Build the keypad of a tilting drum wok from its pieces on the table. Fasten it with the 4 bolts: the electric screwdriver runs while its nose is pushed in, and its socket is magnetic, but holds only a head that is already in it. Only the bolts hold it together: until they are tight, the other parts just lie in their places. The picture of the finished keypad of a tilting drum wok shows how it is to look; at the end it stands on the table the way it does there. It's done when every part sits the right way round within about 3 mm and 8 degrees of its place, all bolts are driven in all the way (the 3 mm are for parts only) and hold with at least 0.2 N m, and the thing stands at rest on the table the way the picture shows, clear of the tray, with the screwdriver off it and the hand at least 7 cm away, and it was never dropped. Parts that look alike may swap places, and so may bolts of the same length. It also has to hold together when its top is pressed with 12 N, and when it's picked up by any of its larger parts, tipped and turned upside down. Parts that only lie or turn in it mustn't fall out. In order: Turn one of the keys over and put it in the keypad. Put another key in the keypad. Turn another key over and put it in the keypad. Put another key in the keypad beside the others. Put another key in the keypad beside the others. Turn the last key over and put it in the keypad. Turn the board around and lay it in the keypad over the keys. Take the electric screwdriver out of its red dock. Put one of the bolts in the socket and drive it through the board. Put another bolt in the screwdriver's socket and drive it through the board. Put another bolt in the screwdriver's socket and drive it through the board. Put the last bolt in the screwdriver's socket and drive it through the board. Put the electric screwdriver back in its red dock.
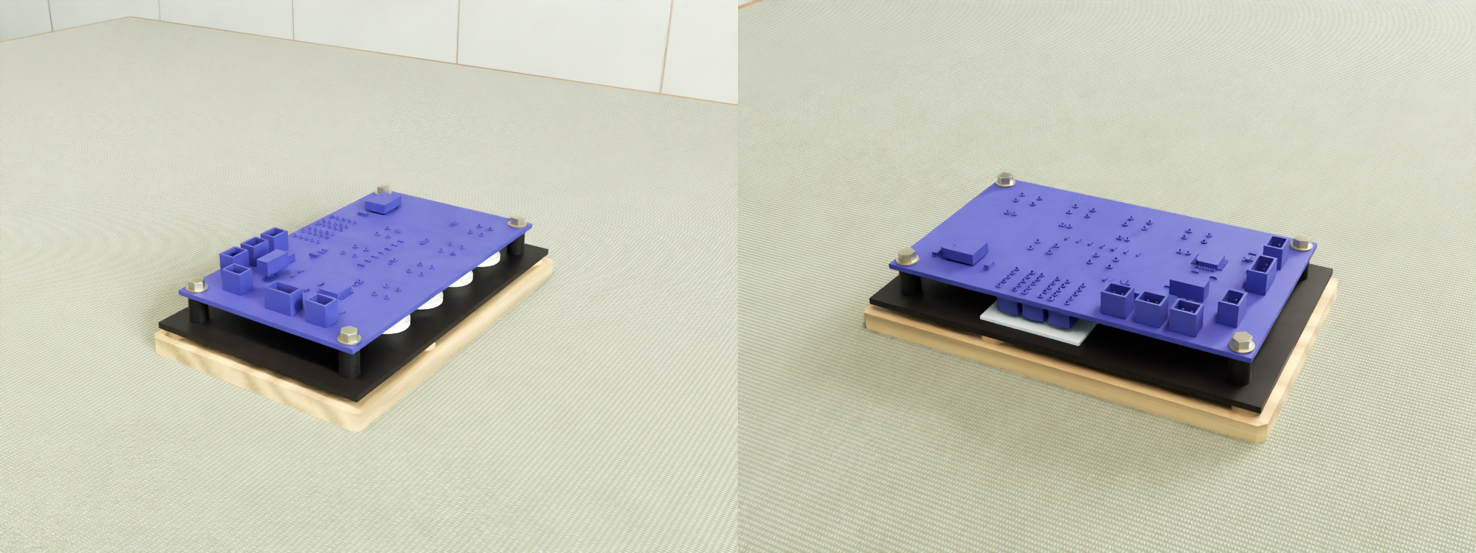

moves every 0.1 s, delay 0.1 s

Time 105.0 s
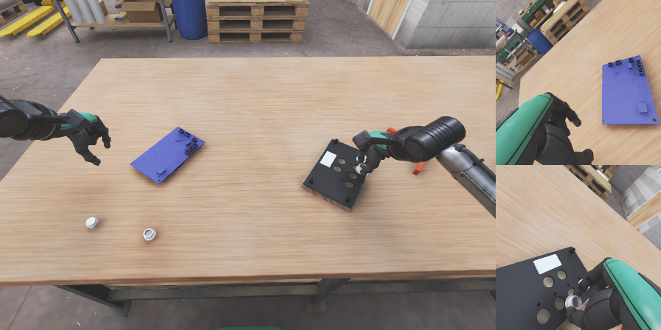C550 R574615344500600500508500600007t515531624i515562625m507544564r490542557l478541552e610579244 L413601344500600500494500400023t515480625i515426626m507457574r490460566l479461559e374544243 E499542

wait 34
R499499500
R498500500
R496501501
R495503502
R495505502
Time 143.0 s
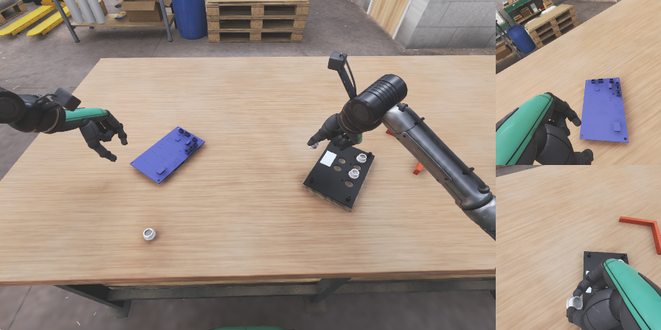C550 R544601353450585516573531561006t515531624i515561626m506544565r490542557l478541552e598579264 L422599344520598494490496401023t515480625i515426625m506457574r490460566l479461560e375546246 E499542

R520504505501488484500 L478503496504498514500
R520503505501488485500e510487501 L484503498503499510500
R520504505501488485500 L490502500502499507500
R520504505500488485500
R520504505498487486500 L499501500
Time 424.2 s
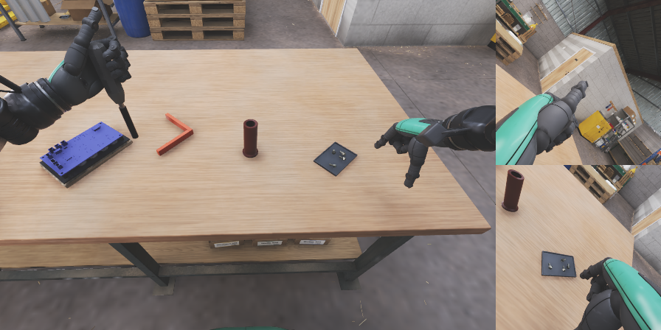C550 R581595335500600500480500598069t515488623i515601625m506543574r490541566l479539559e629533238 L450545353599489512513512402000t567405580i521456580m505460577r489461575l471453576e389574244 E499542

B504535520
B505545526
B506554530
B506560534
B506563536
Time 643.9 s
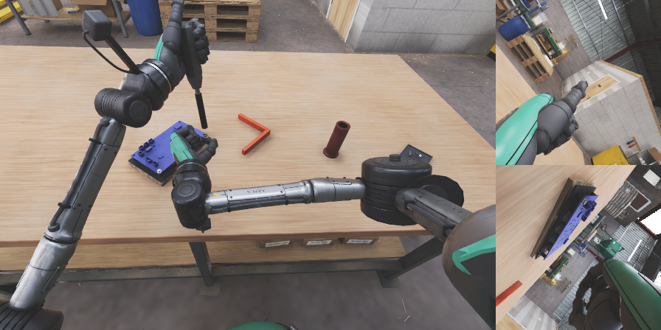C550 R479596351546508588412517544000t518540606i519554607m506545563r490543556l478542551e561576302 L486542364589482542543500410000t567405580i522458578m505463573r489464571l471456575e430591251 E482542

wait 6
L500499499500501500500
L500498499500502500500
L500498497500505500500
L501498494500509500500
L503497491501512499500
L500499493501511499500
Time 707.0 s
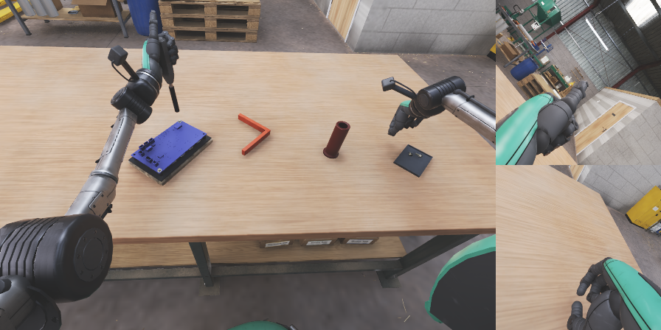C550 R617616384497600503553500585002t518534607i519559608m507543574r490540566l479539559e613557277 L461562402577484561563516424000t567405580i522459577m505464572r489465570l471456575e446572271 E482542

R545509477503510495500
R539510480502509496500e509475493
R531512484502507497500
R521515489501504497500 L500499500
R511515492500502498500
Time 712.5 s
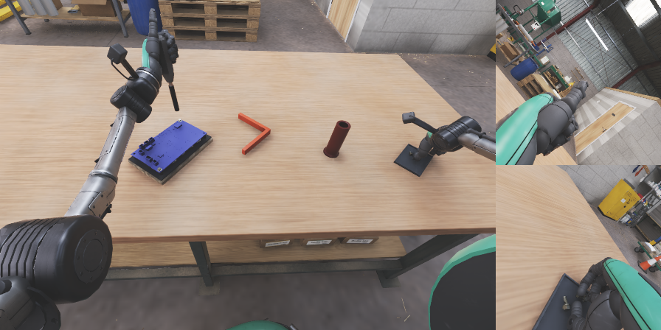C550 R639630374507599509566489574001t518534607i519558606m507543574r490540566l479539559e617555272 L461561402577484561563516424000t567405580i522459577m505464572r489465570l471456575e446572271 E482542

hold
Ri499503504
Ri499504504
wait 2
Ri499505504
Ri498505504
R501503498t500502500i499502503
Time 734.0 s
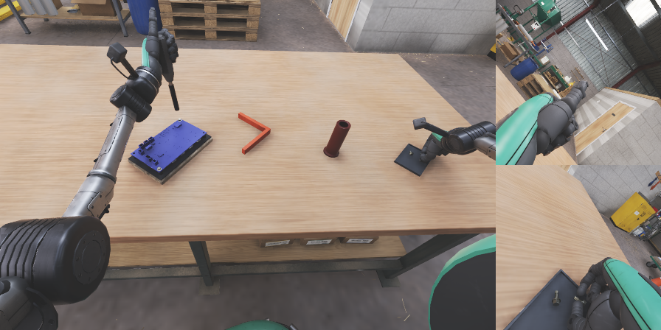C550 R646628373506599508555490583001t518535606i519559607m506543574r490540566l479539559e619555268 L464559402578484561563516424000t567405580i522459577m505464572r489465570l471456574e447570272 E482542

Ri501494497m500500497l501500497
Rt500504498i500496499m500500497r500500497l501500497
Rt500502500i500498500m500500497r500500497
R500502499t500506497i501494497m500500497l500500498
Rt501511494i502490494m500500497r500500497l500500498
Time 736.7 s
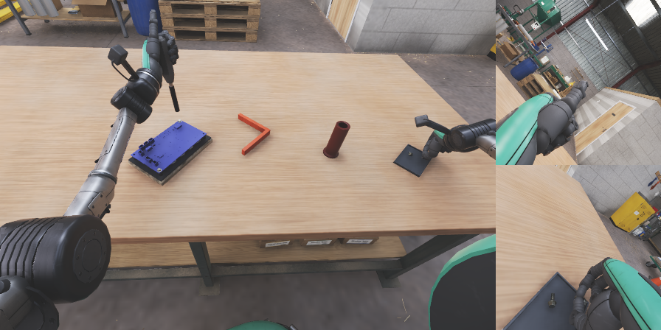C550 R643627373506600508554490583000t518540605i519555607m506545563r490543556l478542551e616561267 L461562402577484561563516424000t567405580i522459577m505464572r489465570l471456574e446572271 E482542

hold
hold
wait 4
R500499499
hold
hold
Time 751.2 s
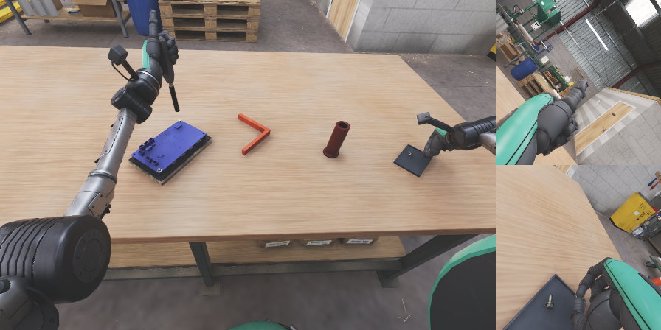C550 R643626373506600508554490583000t518540606i519554607m506545563r490543556l478542551e617560267 L461562402577484561563516424000t567405580i522459577m505464572r489465570l471456574e446572271 E482542

R498492499
R497489499501499500500
R495486499501498499500
R490483498502497498500
R485482497502496498500
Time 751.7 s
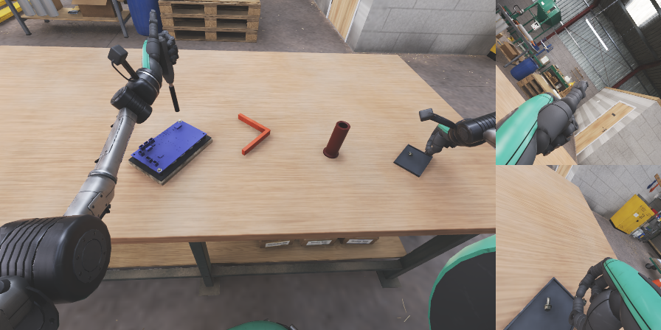C550 R642622373506599509553489584000t518540606i519554607m506545563r490543556l478542551e618558265 L461562402577484561563516424000t567405580i522459577m505464572r489465570l471456574e446572271 E482542

R480481496503494497500
R475480495504493497500
R470480494505492496500
R467481494505491495500
R464482494505490494500
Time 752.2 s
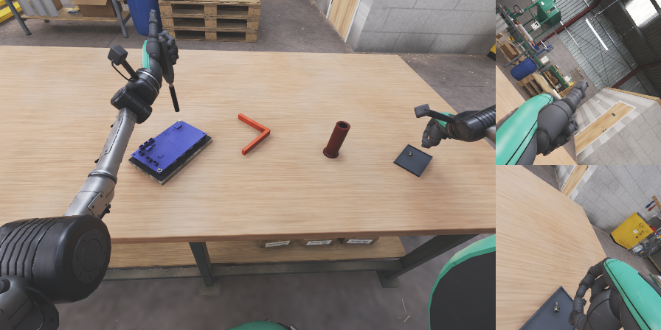C550 R630612371510598517543481588000t518540606i519554607m506545563r490543556l478542551e620559257 L461562402577484561563516424000t567405580i522459577m505464572r489465570l471456574e446572271 E482542

R463483494505489494500e500505486
R461484494505489494500
R460485493505490494500
R461486493505490494500t502510495
R462489493505490493500e500502494
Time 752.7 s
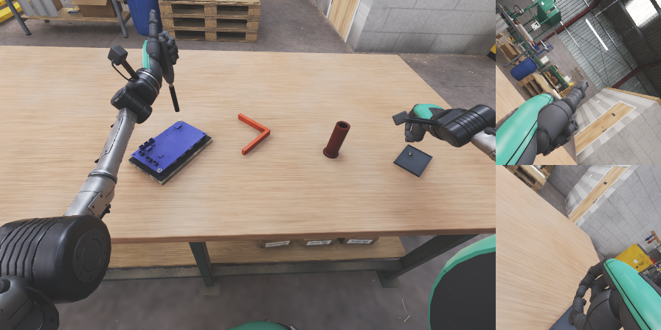C550 R611603369517594528523468592000t518540606i519554607m506545563r490543556l478542551e619563250 L461562402577484561563516424000t567405580i522459577m505464572r489465570l471456574e446572271 E482542

R462491494505490492500
R462492494504490492500
R463493494504490492500
R463495494504491492500
R464496493504491492500e500498505
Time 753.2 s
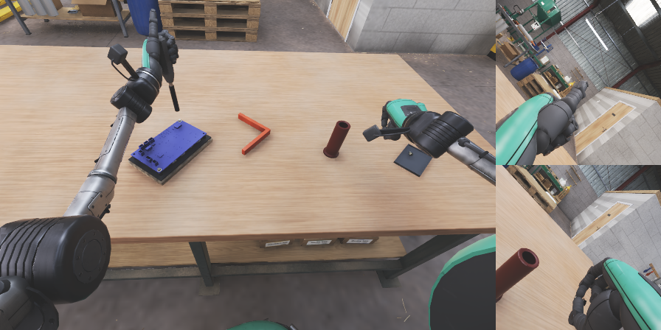C550 R591597366525588540501459591000t519540606i519554607m506545563r490543556l478542551e619564248 L461561402577484561563516424000t567405580i522459577m505464572r489465570l471456574e446572271 E482542

R464495493504491492500
R464495492504490492500
R463494491504491491500e501495511
R462495492504491491500
R462496494504491491500
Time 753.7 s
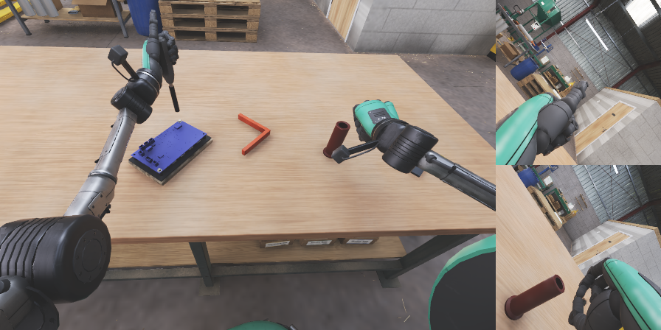C550 R572595362530581551480453586000t519540606i519554607m506545563r490543556l478542551e619563252 L461562402577484561563516424000t567405580i522459577m505464572r489465570l471456574e446572271 E482542

R462497494504491492500e498494522
R463497493504491491500
R462497493503491490500
R461497493503492490500
R461497494503493490500t501510495
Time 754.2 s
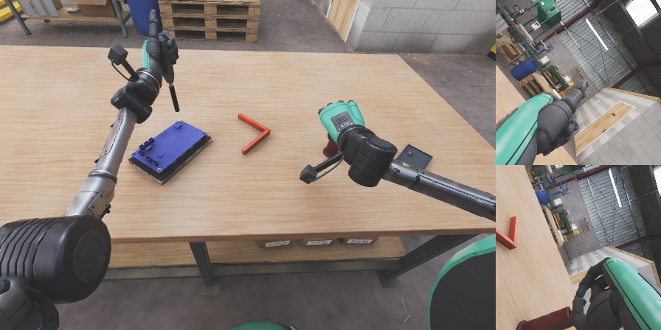C550 R553593359535571561458453578000t519540606i519554607m506545563r490543556l478542551e617562263 L461562402577484561563516424000t567405580i522459577m505464572r489465570l471456574e446572271 E482542

R463497494503493490500
R463499494503493489500
R463501494503493489500
R463502494502493489500
R463501493502493489500
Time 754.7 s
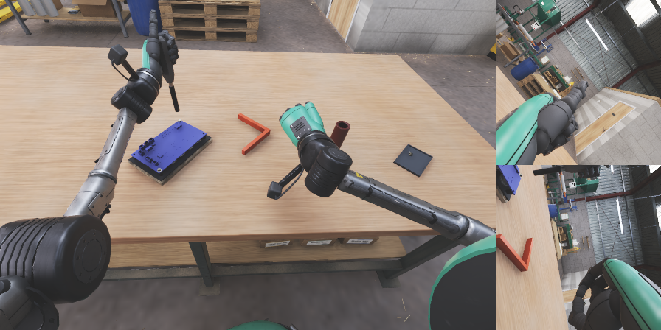C550 R533592357540560569441459569000t519540605i519554607m506545563r490543556l478542551e605577269 L461562402577484561563516424000t567405580i522459577m505464572r489465570l471456574e446572271 E482542

R463500493503494489500
R463500492503494489500e473516513
R462500492503494488500
R462501493503494488500t501513492i502490496
R500499500500500500500
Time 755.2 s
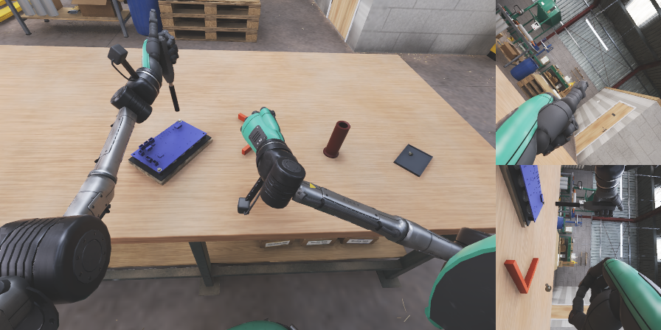C550 R513592353543548577426470560000t519541605i520551604m506545563r490543556l478542551e590587276 L461561402577484561563516424000t567405580i522459577m505464572r489465570l471456574e446572271 E482542

R516499502t501513492
Rt501513492i502489494
hold
hold
Rt501514491i502488493
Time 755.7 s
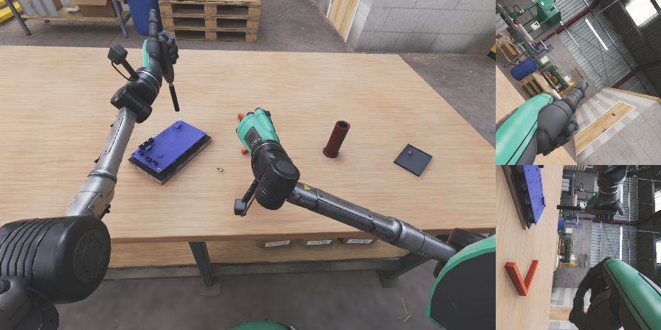C550 R513592353543548577426470560000t519542605i520551606m506545563r490543556l478542551e590588275 L461561402577484561563516424000t567405580i522459577m505464572r489465570l471456574e445572271 E482542

hold
hold
hold
hold
hold
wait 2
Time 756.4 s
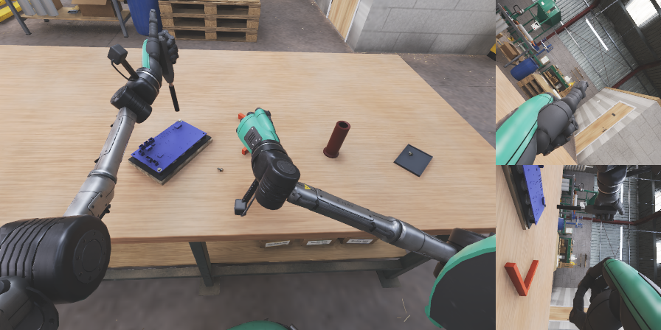C550 R513592353543548577426470560000t519542606i520551606m506545563r490543556l478542551e590588275 L461561402577484561563516424000t567405580i522459577m505464572r489465570l471456574e446572271 E482542

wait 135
L500499498
R500500499501501501500t502517489i503486490 L499499496
R498502499501502504500t502515490i503487491r499500500 L496497489500501501500e487515489
R494506499502504507500t500508495i501493496m500499504r500499502l500499501 L494494477500503501500e470525479
R490509499503506510500t500498499i500503500m500497507r500498507l501498506 L491493465500504501500
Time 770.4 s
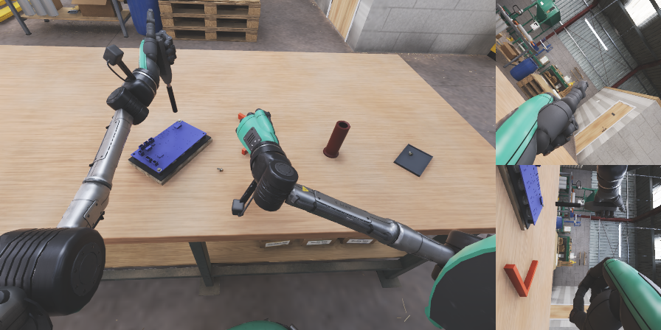C550 R512593353543549576428467561000t518542606i519551606m506545563r490543556l478542551e589588275 L460561399578484561563517424000t567405580i522459577m505464572r489465570l471456574e444575269 E482542

R487511498503508513500t499493501i499508502m500499510r500497507l501497506 L489490454500506501500
R487512498502509515500t499495501i498506502m500499507r500499507l501499507 L488489448500507501500e435513460
R487512499500510516500t499494501i498506501m500501505r500500504 L489492446500508501500m500499495
R487511500498510516500t500497500r500500502l500500502 L489493446500508500500
R488510500497510516500r500500502l500500501 L488491446500508500500r500499496
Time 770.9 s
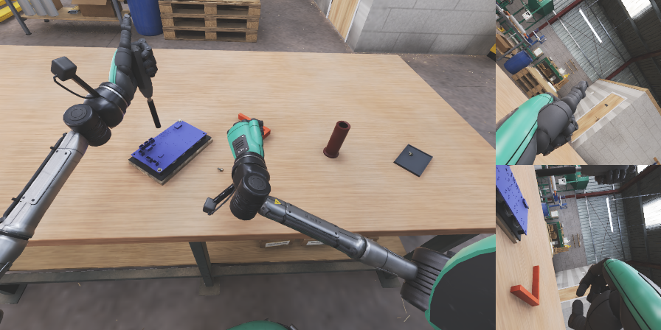C550 R506599353541558570450450571000t517536607i518559608m506543573r490540565l479539559e579596271 L455557374584486553555517418000t567405580i522459576m505464571r489466570l471456574e416585250 E482542

R489510500496510516500r500500501e477509497 L487489448501508500500i500501497
R489511500495510516500 L486489451501508500500
R489511500495510516500 L487491457501507500500e483501464
R489511499494510515500 L490492463502506500500i500501497m500499495r500499496l500501499e489501469
R490511499493511514500 L493493472502504500500
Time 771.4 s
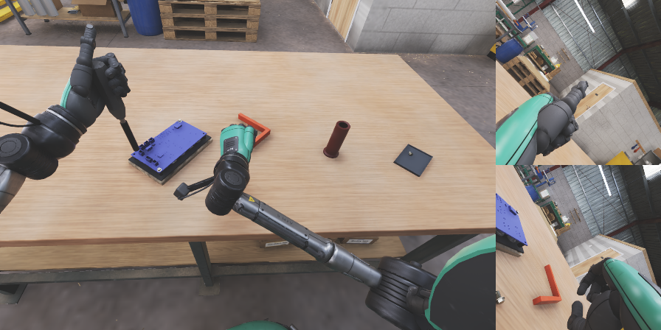C550 R500606352534574558479446582002t518534606i518560608m506544574r490540566l479539560e566601269 L449554348589485542545516412000t567405580i522459576m505465571r489466569l471456574e399585228 E482542

R490511500492511513500 L495494484501503501500
R490510501492511513500e480499508 L497496494i500501497r500499496l500501498
R490509502492512513500e486495517
R491509502491512513500e486494516
R491508501490511513500 Lm500499495r500499496
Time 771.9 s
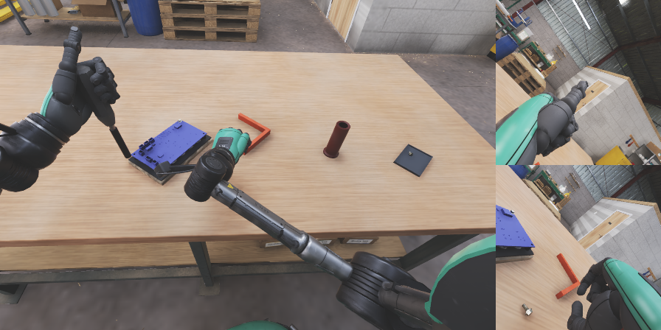C550 R494612352524588540509457590002t518534606i518560608m506544574r490540566l479539560e554602270 L448552342591485539541517411000t567405580i522460575m505465571r489466569l471457574e396584222 E482542

R492507500489511512500 Li500501497
R493508500488511511500
R494508501487510510500 Lr500499495
R495508501487510510500 L500499500500500500500
R495508501488509509500 L500499500
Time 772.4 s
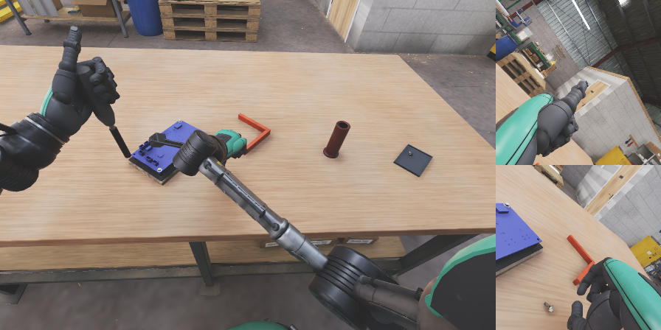C550 R490617352510598516534482592002t518534606i518560608m506544574r490540566l479539560e543600272 L448552342591484539541517411000t567405580i522460575m505465570r489467569l471457574e397585222 E482542

R495510501489508508500e488495506 Li500501497
R496513501492506506500e497495510 Lm500499495
R498515501495504504500
R500514500497502502500e503500502
R500510499
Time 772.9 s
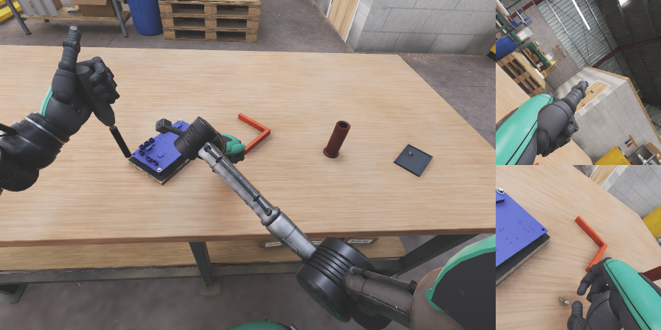C550 R487624352500600500546500589002t518534606i518560608m506544574r490540566l479539560e538598275 L448552342591484539542517411000t567405580i522460575m505465570r489467568l471457574e397585222 E482542

R500505500
R500502500
hold
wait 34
R499500500
R497501501
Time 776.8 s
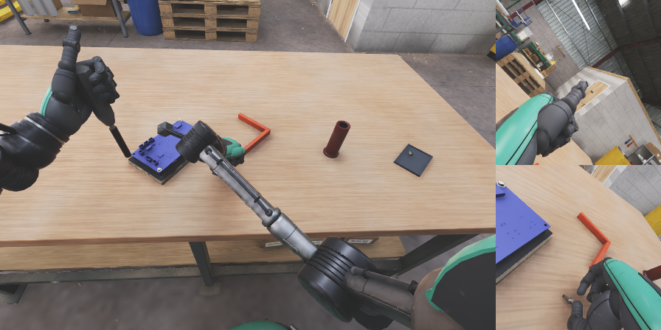C550 R487626352500600500546500589002t518534606i518560608m506544574r490540566l479539560e539598275 L448552342591484539541517411000t567405580i522460575m505465570r489467568l471457574e397585222 E482542

R495503502
R493506503
R494508503
R497508502
R500507501
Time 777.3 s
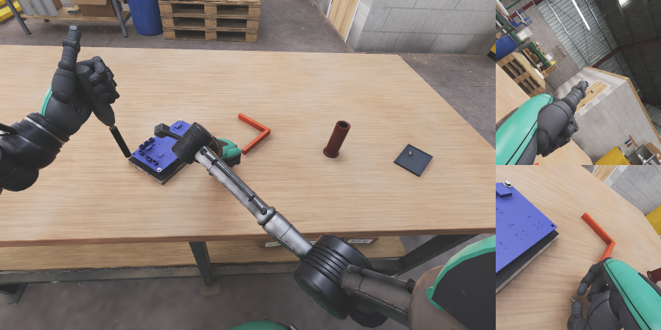C550 R484629353500600499546501589002t518534606i518560608m506544574r490540566l479539560e537597275 L448552342591484539542517411000t567405580i522460575m505465570r489467568l471457574e397585222 E482542

R501506500
hold
Re505499504
R500500500
hold
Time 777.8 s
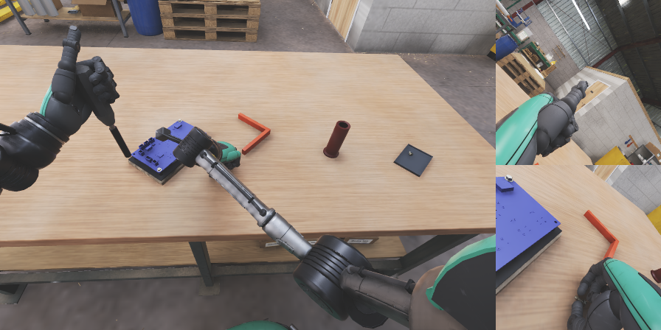C550 R484631353500600500546500589002t518534606i518560608m506544574r490540566l479539560e537598276 L448552342591484539541517411000t567405580i522460575m505465570r489467568l471457574e397585222 E482542

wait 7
R500501499
Rt500501500i500499500
Rt500505498i501495498m500500498r500500498l500500499
R500502500t501509496i502491496m500500497r500500497l500500497
Rt501511494i502490494m500500497r500500497
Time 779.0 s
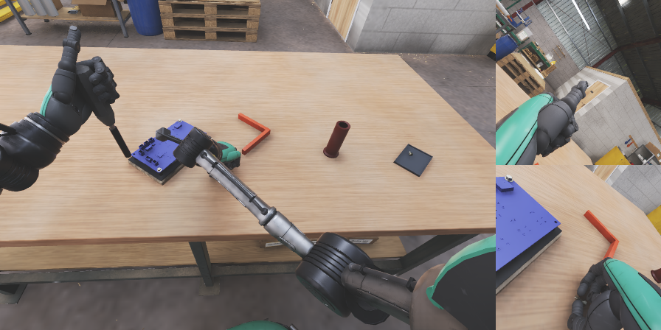C550 R484632353500600500546500589000t518537605i519558607m506544573r490540565l479539559e538597276 L448552342591484539541517411000t567405580i522460575m505465570r489467568l471457574e397585222 E482542

Rt501508496i501493497m500500497r500500497l501500497
Rt500504499i500496499m500500497r500500497l501501498
Rm500500497r500500497l501501498
R501501499t500502499i500497499m500500497r500500497l500500498
Rt501506496i501493496m500500497l500500498
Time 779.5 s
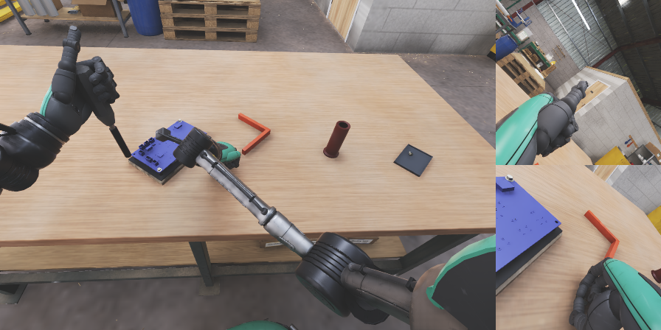C550 R484632353500600500546500589000t518540605i519555606m506544568r490540561l479540555e538597276 L448552342591484539541517411000t567405580i522460575m505465570r489467568l471457574e397585222 E482542

R501502500t501507496m500500497r500501498l500500498
R501502500500500500500t502509496i502491496
Rt501510495i502490495m500501498l500501499
Rr499501499
Rt501511494i501489494
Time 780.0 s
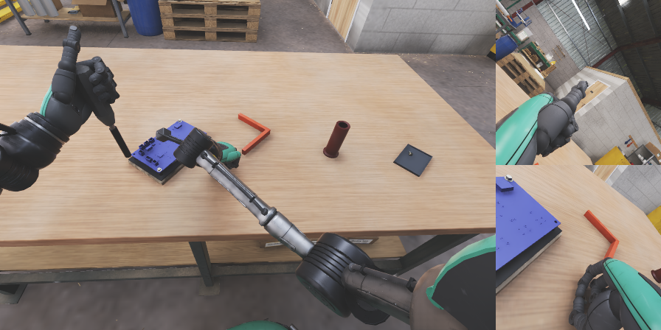C550 R484632353500600500546500589000t518540605i520555607m506544565r490541558l479540553e538597276 L448552342591484539541517411000t567405580i522460575m505465570r489467568l471457574e397585222 E482542

R500501500t501512494i501489493r500501499l500501499
Rt502512493i502488492m500500499r500501499
Rr500501498
Rt502512493
hold
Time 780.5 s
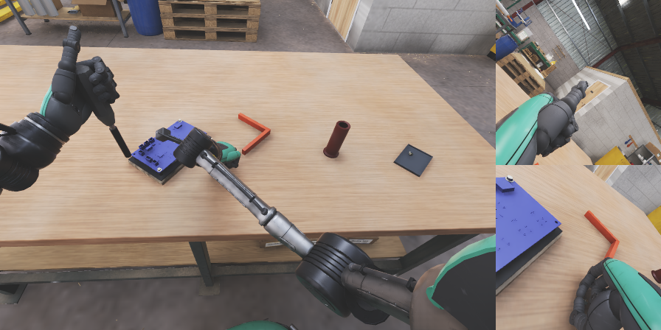C550 R484632353500600500545500589000t518540605i519555606m506545563r490543556l478542551e538597276 L448552342591484539541517411000t567405580i522460575m505465570r489467568l471457574e397585222 E482542

Re482505480
hold
hold
hold
R501500499
R500497499e505499504
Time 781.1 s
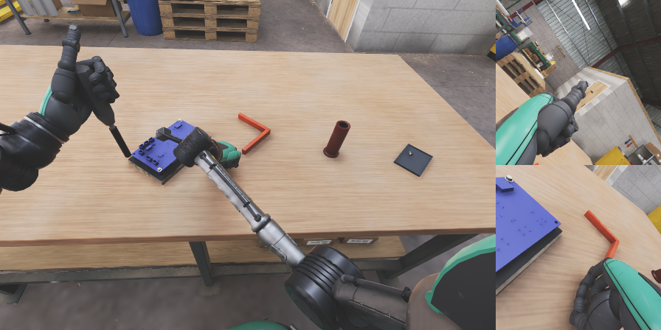C550 R484632353499600500546500589000t518540605i519555606m506545563r490543556l478542551e533598271 L448552342591484539542517411000t567405580i522460575m505465570r489467568l471457574e397585222 E482542

R500492499
R500487501e505497509
R499487500
R499490500e505497509
R499494499
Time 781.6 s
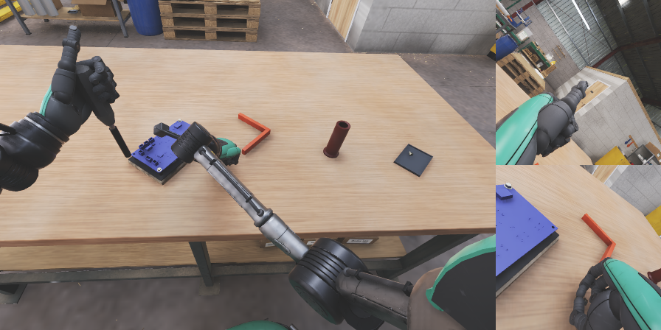C550 R484628353500600500546500589000t518540605i519555607m506545563r490543556l478542551e535598274 L448552342591484539541517411000t567405580i522460575m505465570r489467568l471457574e397585222 E482542

R501497500e506498506
hold
Rt502512494
R500499499
hold
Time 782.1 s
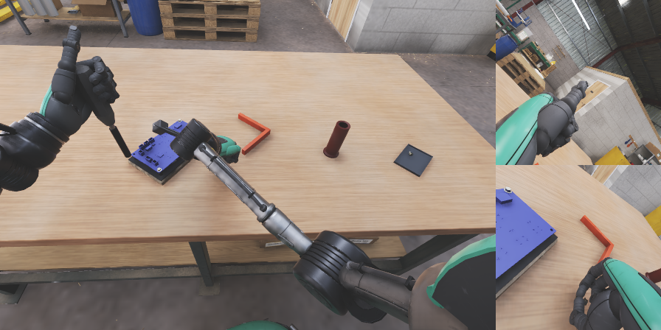C550 R484626353500600500546500589000t518541605i519555607m506545563r490543556l478542551e537597277 L448552342591484539541517411000t567405580i522460575m505465570r489467568l471457574e397585222 E482542

hold
Ri503487491
hold
hold
hold
hold
hold
hold
hold
hold
hold
hold
hold
hold
hold
hold
hold
hold
Rt502511494
hold
hold
hold
hold
hold
hold
hold
hold
hold
hold
hold
Ri503487490
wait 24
Rt502511495
hold
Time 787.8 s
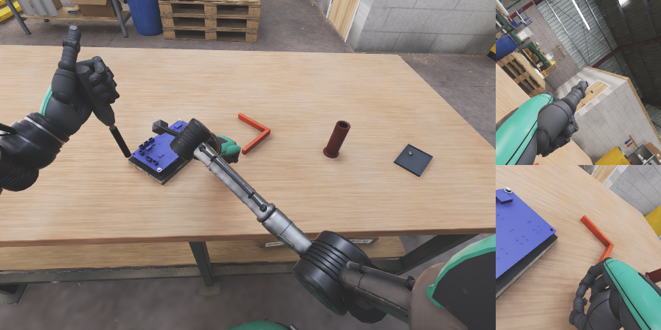C550 R484626353500600500546500589000t518541605i519555607m506545563r490543556l478542551e537597276 L448552342591484539541517411000t567405580i522460575m505465570r489467568l471457574e397585222 E482542

hold
hold
hold
hold
hold
Ri503486489
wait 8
Rt501510495
hold
hold
hold
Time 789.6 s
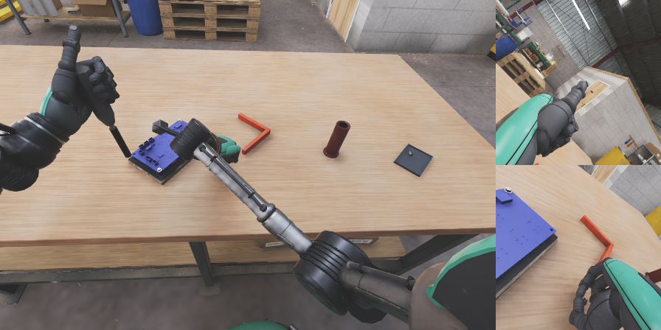C550 R484626353500600500546500589000t518541605i519555607m506545563r490543556l478542551e537597276 L448552342591484539541517411000t567405580i522460575m505465570r489467568l471457574e397585222 E482542

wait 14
R501499500
R501497500
R502495500
R503491500
R506487501
R510483503
R514480504
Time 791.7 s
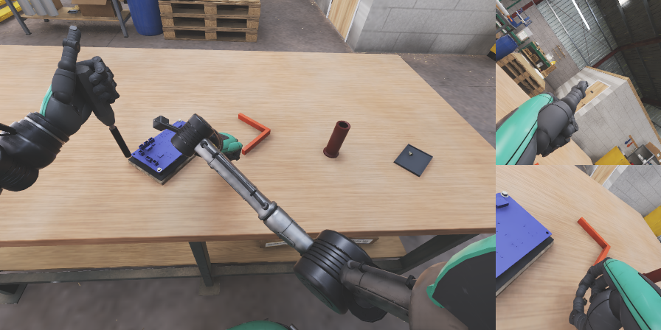C550 R486623353500600500545500589000t518541605i519555607m506545563r490543556l478542551e537597277 L448552342591484539541517411000t567405580i522460575m505465570r489467568l471457574e397585222 E482542

R518479505501499499500
R520480506502498499500
R520482506502497498500
R518484505502496498500
R513486503503494497500
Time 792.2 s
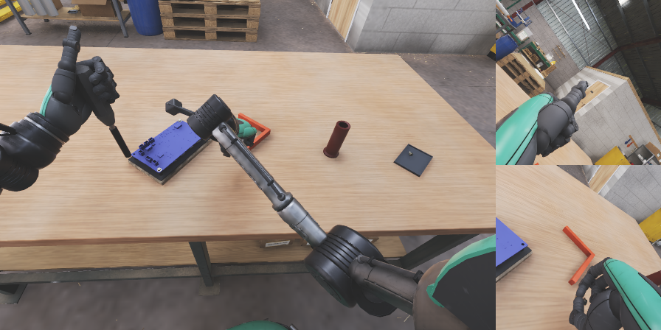C550 R495613356501600502543498590000t518541605i519555607m506545563r490543556l478542551e542597279 L448552342591484539541517411000t567405580i522460575m505465570r489467568l471457574e397585222 E482542

R507489501505493496500
R500491499506491495500e514500502
R496493497506490495500
R494494497506490495500
R492495497507490495500
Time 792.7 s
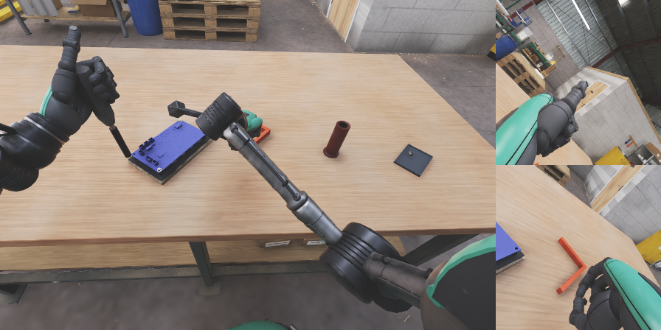C550 R498607357507599511530487595000t518541605i519555607m506545563r490543556l478542551e549597280 L448552342591484539541517411000t567405580i522460575m505465570r489467568l471457574e397585222 E482542

R491496497507490494500
R491496496506490494500
R491496496506491494500
R491496496506491494500
R491496496505490493500i503486488
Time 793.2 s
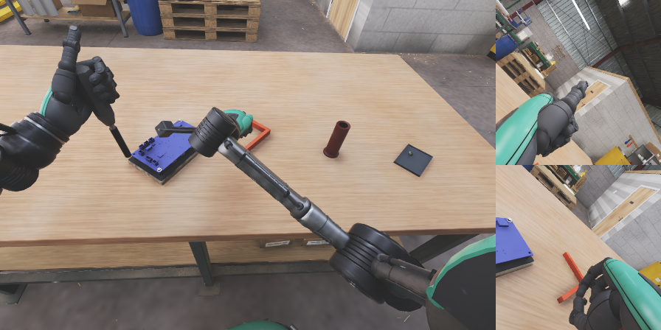C550 R493605356515596525510474596000t518541605i519555607m506545563r490543556l478542551e553597280 L448552342591484539541517411000t567405580i522460575m505465570r489467568l471457574e397585222 E482542

R492497496505490492500
R492497496505491492500
R492497496505491493500
R493497497505491492500
R493498497505491492500
